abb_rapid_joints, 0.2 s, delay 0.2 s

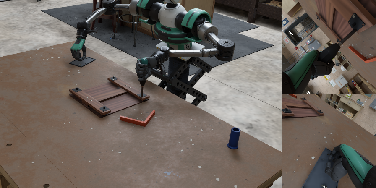R joints 91 69 -85 97 93 -44 6, 584 -262 775, -9 21 -97, 93 37 -1, 0, tips 17 36 107, 18 58 108, 7 43 74, -10 40 66, -22 39 60. L joints 79 75 -70 114 5 -48 -13, 659 380 932, 69 71 -11, -69 70 20, 0, tips 36 -65 102, 20 -35 72, 5 -34 72, -9 -29 69, -21 -28 68. Torso joints 141. Base. Camera 1787 1589 1714, -60 -65 -47, -75 66 5
T_ROB_R: MoveAbsJ [90.5,69.2,-85.4,97.4,93.3,-44.0,6.2], vmax, fine, tool0;
T_ROB_R: g_MoveTo 0.0;
T_ROB_R: Set_thumb [17.2,36.3,106.6];
T_ROB_R: Set_index [18.3,58.0,108.2];
T_ROB_R: Set_middle [6.7,43.4,73.5];
T_ROB_R: Set_ring [-9.9,40.2,65.8];
T_ROB_R: Set_little [-21.7,38.9,59.6];
T_ROB_L: MoveAbsJ [78.7,74.6,-70.2,114.2,5.3,-48.0,-12.9], vmax, fine, tool0;
T_ROB_L: g_MoveTo 0.0;
T_ROB_L: Set_thumb [36.4,-65.5,101.5];
T_ROB_L: Set_index [19.6,-35.5,72.0];
T_ROB_L: Set_middle [5.1,-33.8,71.7];
T_ROB_L: Set_ring [-8.7,-28.8,68.9];
T_ROB_L: Set_little [-21.0,-27.5,67.7];
Set_torso [140.8];
Set_base [0.0,0.0,0.0];

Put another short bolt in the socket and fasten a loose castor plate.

T_ROB_R: MoveAbsJ [90.6,68.8,-86.0,97.5,92.7,-43.5,7.1], vmax, fine, tool0;
T_ROB_R: g_MoveTo 0.4;
T_ROB_R: Set_thumb [17.0,36.9,106.9];
T_ROB_R: Set_index [18.3,57.9,108.2];
T_ROB_R: Set_middle [6.6,43.5,73.3];
T_ROB_R: Set_ring [-9.9,39.9,65.7];
T_ROB_R: Set_little [-21.6,38.9,59.7];
T_ROB_L: MoveAbsJ [78.0,74.6,-70.6,114.0,4.2,-47.6,-12.4], vmax, fine, tool0;
T_ROB_L: Set_thumb [33.8,-72.4,97.6];
T_ROB_L: Set_index [21.5,-43.7,51.7];
T_ROB_L: Set_middle [5.3,-43.8,54.7];
T_ROB_L: Set_ring [-9.7,-39.8,49.1];
T_ROB_L: Set_little [-22.8,-40.7,45.9];
Set_torso [141.8];
Set_base [0.0,-0.2,0.0];
